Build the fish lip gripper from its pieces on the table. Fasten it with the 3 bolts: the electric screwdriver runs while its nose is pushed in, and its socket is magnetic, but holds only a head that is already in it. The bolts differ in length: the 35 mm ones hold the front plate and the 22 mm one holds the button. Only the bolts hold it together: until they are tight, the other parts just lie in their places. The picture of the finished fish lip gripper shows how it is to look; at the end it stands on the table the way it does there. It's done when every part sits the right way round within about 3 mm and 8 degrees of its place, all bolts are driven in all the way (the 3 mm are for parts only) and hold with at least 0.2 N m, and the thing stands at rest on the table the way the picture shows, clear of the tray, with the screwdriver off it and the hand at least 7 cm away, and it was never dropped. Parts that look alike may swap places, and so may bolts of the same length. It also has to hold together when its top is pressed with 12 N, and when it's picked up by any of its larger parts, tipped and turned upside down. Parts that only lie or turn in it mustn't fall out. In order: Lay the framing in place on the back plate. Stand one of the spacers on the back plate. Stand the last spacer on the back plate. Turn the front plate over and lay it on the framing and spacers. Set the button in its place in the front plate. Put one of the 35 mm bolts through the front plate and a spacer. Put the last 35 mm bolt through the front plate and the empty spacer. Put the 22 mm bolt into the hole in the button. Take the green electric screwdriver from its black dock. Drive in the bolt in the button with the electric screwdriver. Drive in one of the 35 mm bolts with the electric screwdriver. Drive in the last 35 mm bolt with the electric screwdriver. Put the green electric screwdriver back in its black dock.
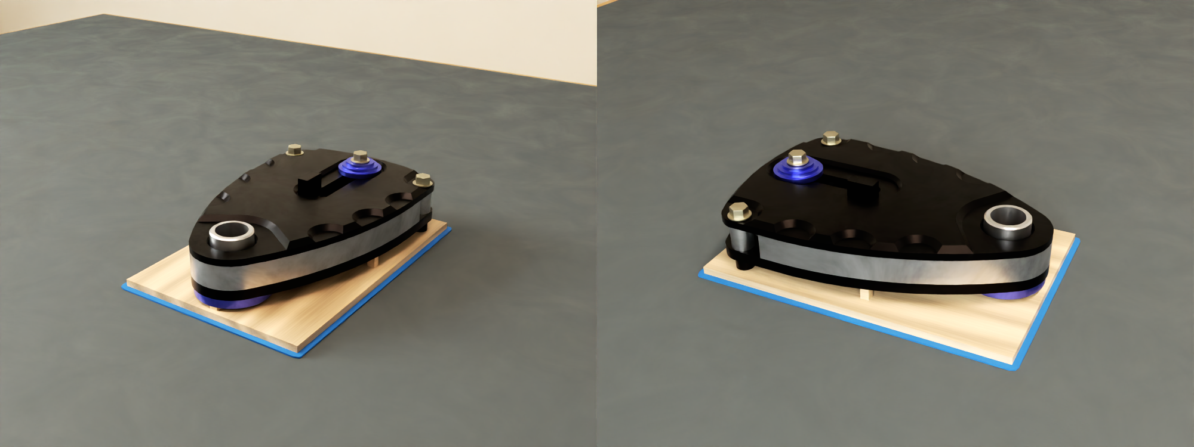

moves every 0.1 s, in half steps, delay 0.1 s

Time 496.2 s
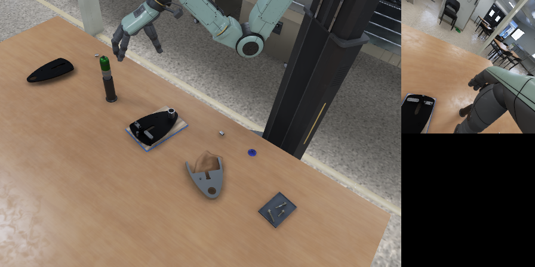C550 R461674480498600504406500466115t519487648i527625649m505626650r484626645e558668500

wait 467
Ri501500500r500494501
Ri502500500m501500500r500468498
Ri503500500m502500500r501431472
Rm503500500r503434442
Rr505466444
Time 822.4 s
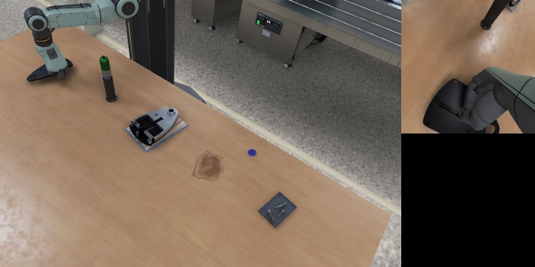C550 R360742530457582537557557440028t521535647i530584649m508580648r487550568e436677566

Rt499497501i501503501m500502501r500499503
R503498497503500503500t499499502i501500501m500504502r500498512
R506498494508500509500i501496501
R509496492515500516500t499503501i500501501
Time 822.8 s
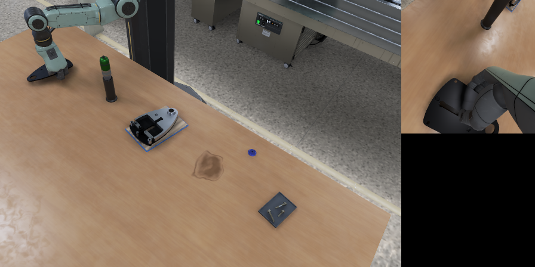C550 R360742530456581538556558441033t520533648i531586650m508584649r487548576e437678565

R511496489520500520500t499505500i500503500
R511498489518500519500t500506498i499497499m500497499r500500499
R511500492515500516500t501514496i499490498m499492498r500500496
R507496496510500510500t502521492i499486497m499489496
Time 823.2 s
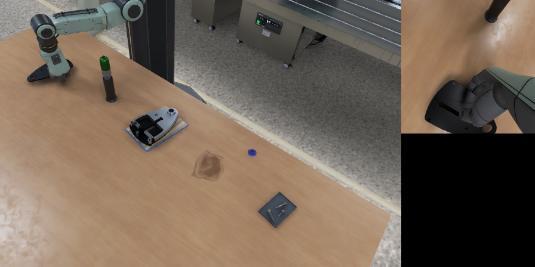C550 R361741528445568548547573450025t520539648i530584650m508583649r487548579e443679562

R500488500t502519493i499489497m499489496r500500496
R497482503t502513495i499491498m500491497r500500497
R497482503t501509497m500492498r500500497
R500484503t501510496i499492498m500492497r500500497
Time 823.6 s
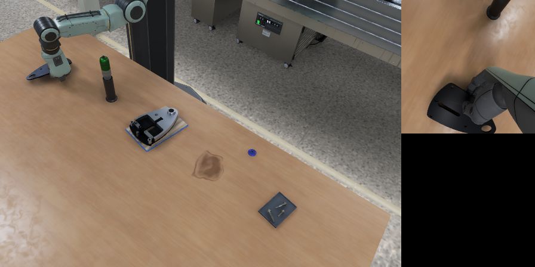C550 R361738528443565550545576452004t521553644i530575648m508576648r487548574e443680562

R499484501t501512495i499492498m500491497r500501497
R497484503t502513495m500491497r500501497
R496484504i499492498r500501497
R496484504t502515494m499491497
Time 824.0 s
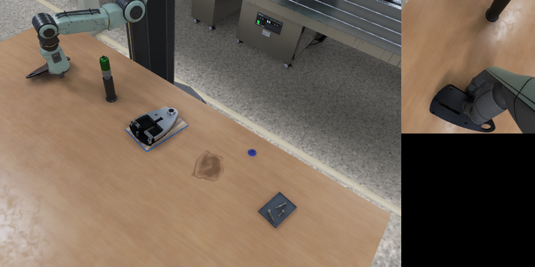C550 R360735529443565550545575452003t521552644i530574648m508574648r487549570e442679562

R494484506501500501500i499491498m499491497r500501498
R494484506m499490497r500502499
R496486504t502516493
Rt502518493i499490497r499501499
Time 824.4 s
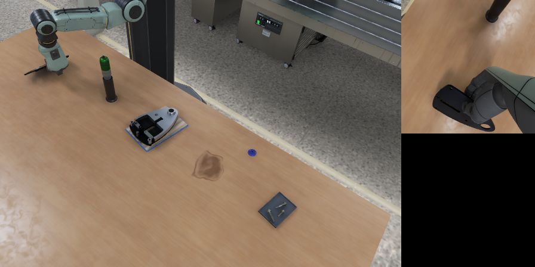C550 R359732530443565550545576453003t521551645i529573649m508573648r487551568e442679562

R501496501
hold
Rt501519492i499489497m500490497
R500498500m500490496
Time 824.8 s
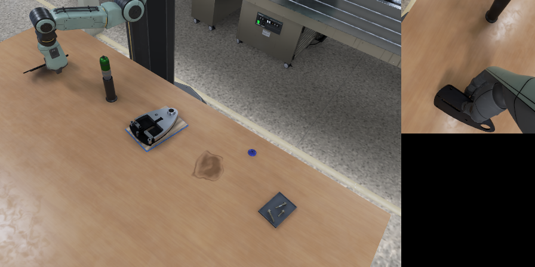C550 R359731530443565550545576453003t521552646i530573649m507573649r486552567e442679562

hold
hold
hold
Rt501520491
hold
hold
hold
hold
hold
hold
hold
Ri499490497
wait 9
Rt502521490
hold
hold
Rm499490496
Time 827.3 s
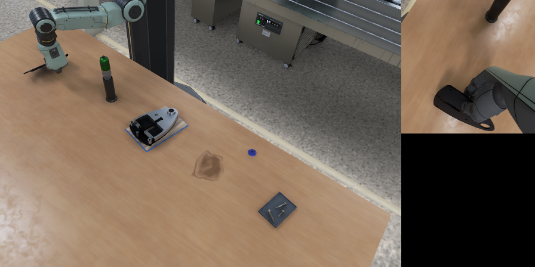C550 R359731530443565550545576453002t521551646i530573650m508573649r486552567e442679562

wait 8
Rm500491496
hold
hold
Rt501521490
hold
hold
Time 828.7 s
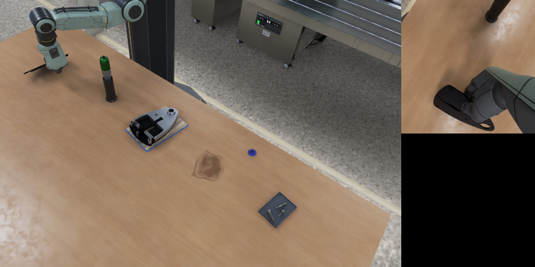C550 R359731530443565550545576453002t521552646i530573650m508573649r486552567e442679562

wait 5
R500494500
R500488500
R500476500
R500466500
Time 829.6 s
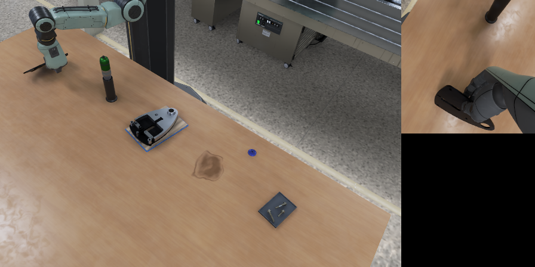C550 R359729530443565550545576452003t521551646i530573650m508573649r486552567e441679562

R500462500497506506500
R500466500497512511500
R501472501494516517500
R501480499491522523500m500491497
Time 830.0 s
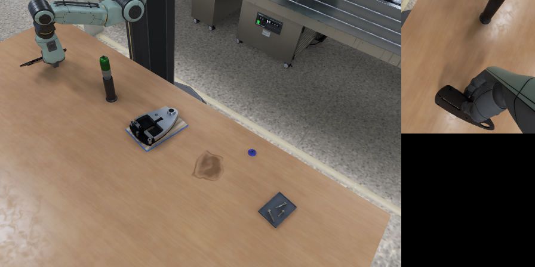C550 R359721530442563552535577447003t521551646i530573650m508573649r486552567e443680562

R501486499491524525500
R500488500491524525500
R500486500490524527500
R500488500488524525500m499490496
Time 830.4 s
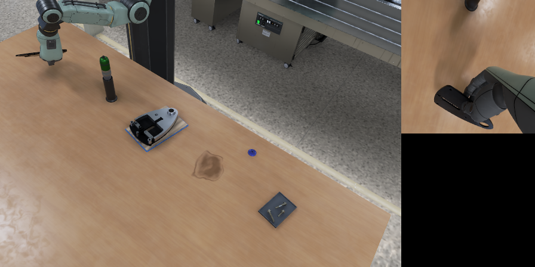C550 R358718531442556559509577436003t521551646i530573650m509574649r486552567e448683565

R500488500488524525500
R499488501487524524500i499490497
R499488499484524524500
R499490499484522524500t502522490
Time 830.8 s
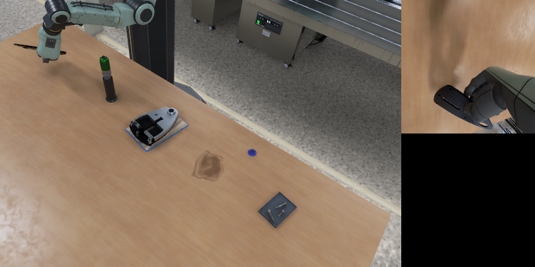C550 R357716531444552564483568429003t521551646i531573650m508573649r486552567e452685567

R500490500486522525500
R499490501484522524500
R499490501481522524500
R500490500481520524500
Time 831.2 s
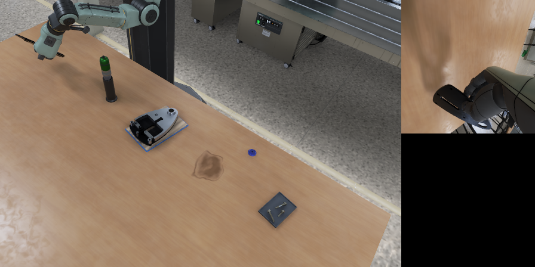C550 R356713531446551567459553426003t521552646i531573650m508574650r486552567e457687570

R501490501481520524500
R500490503480520525500
R500492503479518524500
R500492503479518524500
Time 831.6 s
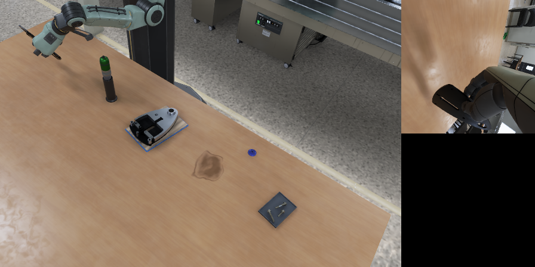C550 R356711532447553567440532427002t521552646i531573650m508574650r486552567e462690573

R500492503479516524500
R499492501477514522500
R501496501476514521500
R501494501474514522500
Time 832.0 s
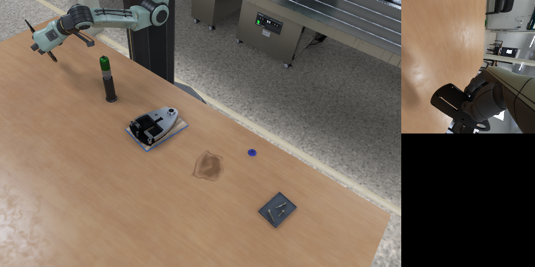C550 R356710533447556563427508432002t521552646i531573650m508574650r486552567e467691577

R501496504476512524500
R501496504474510522500
R501498504473510521500
R500498506472510522500
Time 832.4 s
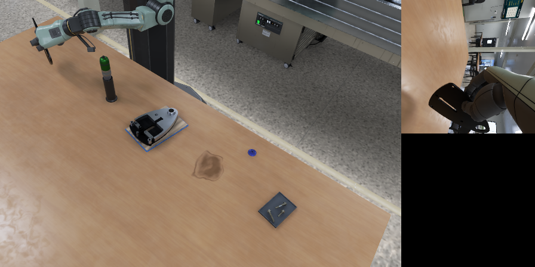C550 R356709533443559556422482440002t521553646i531574650m508574650r486552567e472693582

R500500506472508522500
R501500504472504520500i498489496
R501502504470504518500t502520490m499489495
R500504506470502518500
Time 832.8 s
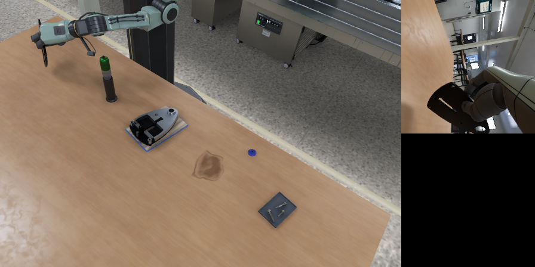C550 R355710534436562545424457451002t521553646i531574650m508574650r486552567e477694587

R500506506467500518500
R501508507466500517500
R501508507467500515500
R500510506466498514500
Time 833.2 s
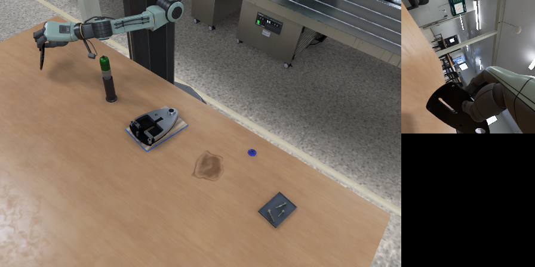C550 R355712535428563529430438465002t522553645i531574650m508574650r486552567e482694592

R500512506465494510500
R500514508466494508500
R500516508465494507500
R499520507465494504500
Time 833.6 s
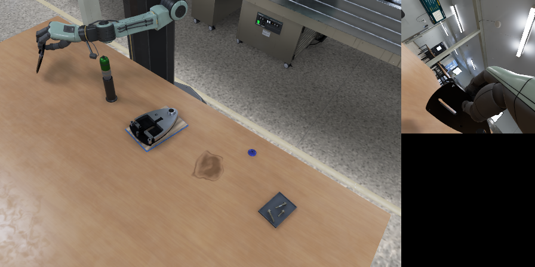C550 R354715535424564509436426481002t521553645i531574650m508574650r486552567e487694596

R500522506472494503500
R500522506479494501500
R500520503486496500500t502519491
R500512503493500501500
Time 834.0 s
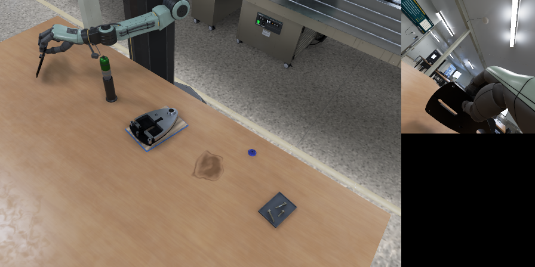C550 R354720536423564494437423491002t521553645i531574650m508574650r486552567e488694597

R500504500
R500500500
hold
hold
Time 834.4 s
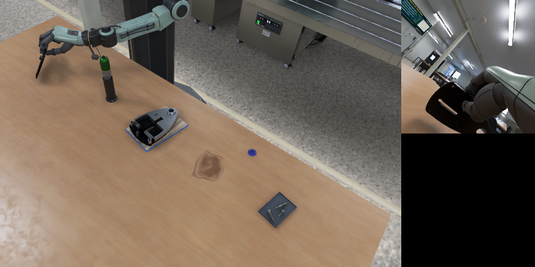C550 R354721536423563494437423492002t521553645i531574650m508574650r486552567e488694597

hold
hold
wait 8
Rt502518491m499488494
hold
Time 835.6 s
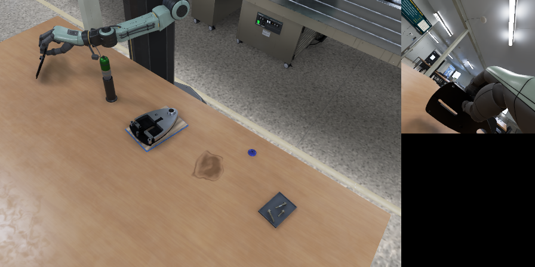C550 R354721536423563494437423492002t521553645i531574650m508574650r486552567e488694597

hold
Ri498488496
hold
hold
hold
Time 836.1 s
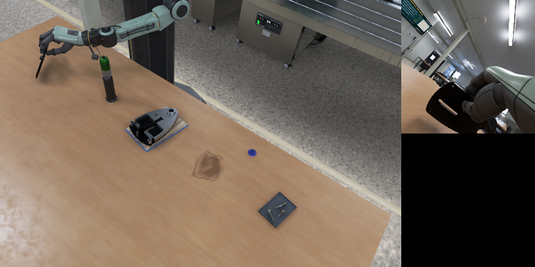C550 R354721536423563494437423492002t521553645i530574650m508574650r486552567e488694597

hold
Rt502518492
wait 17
Rt501518492
hold
hold
hold
hold
hold
R503500500
R503504500
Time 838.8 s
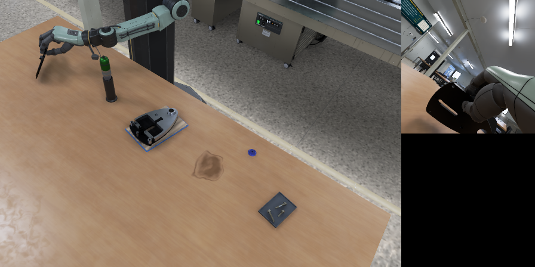C550 R354721536423563494437423492002t521553645i530574650m508574650r486552567e488694597

R500506500
R500508500
R501508501499500501500
R501508501
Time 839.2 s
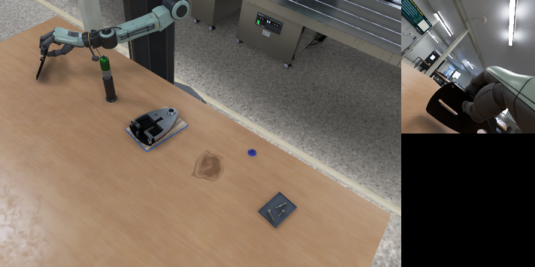C550 R354724536423563494437423493002t521553645i530574650m508574650r486552567e488694596

R500506500
R501502499
R506500500
R510504502
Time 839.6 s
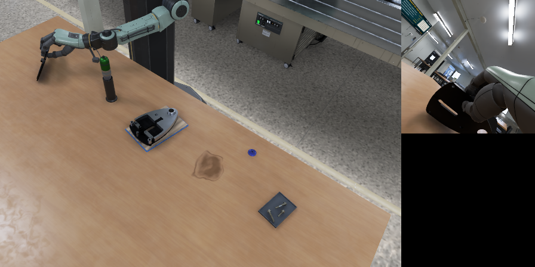C550 R354725536423563494437422493002t521553645i530574650m508574650r486552567e488694596

R514508503
R517512503
R516514502
R513516502499500499500t502518492i498488496
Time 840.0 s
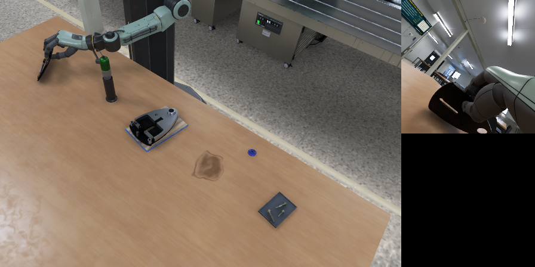C550 R357727536422563494438422493002t521553645i530574650m508573649r486552567e490694598

R513520502t502517492m500490495
R511522503t501509496i499494498m500495498
R507522501t500501500i501500500m500500501
R504520501t500501500
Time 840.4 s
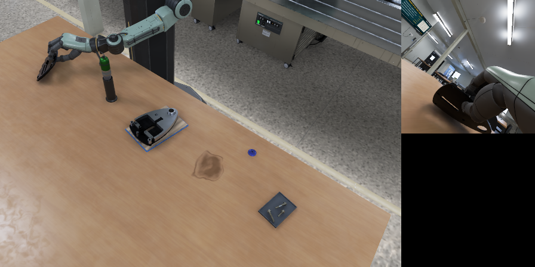C550 R360731537423563493437422493004t521550646i530574650m508573649r486552567e491694599

R506520500
R507520501t500502499i500501500m500501500
R506518503i499502500
R504518501t500502498i499502500m500502499
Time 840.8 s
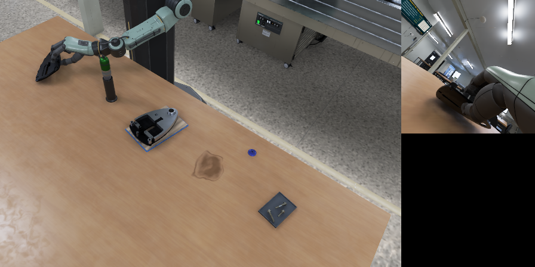C550 R362735537423563493437422493007t521548647i531575650m508574650r486552567e491694599

R503518500m500502499
R503520500i501500500
R504520501t500503499i500499500
R506516500i500498500
